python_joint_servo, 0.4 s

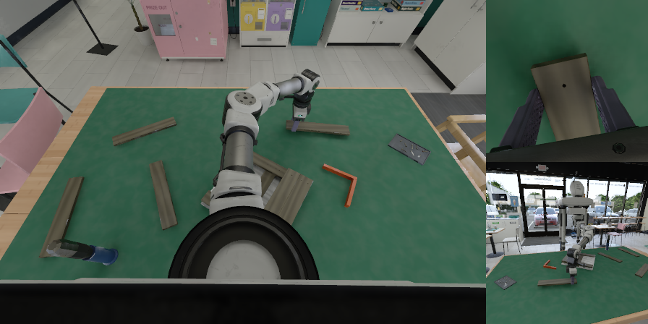R joints -7 85 103 55 87 76 -132, 858 -232 29, 0 0 -100, 99 -12 0, 51. Torso joints 657. Base. Camera 240 0 674, 53 0 -85, 1 -100 0
arm.servo_j([-0.114, 1.480, 1.801, 0.961, 1.517, 1.332, -2.300])
arm.gripper.move(0.051)
torso.move(0.657)
base.move(0.000, 0.000, 0.000)

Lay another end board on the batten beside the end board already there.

arm.servo_j([-0.146, 1.577, 1.755, 1.026, 1.469, 1.416, -2.320])
arm.gripper.move(0.041)
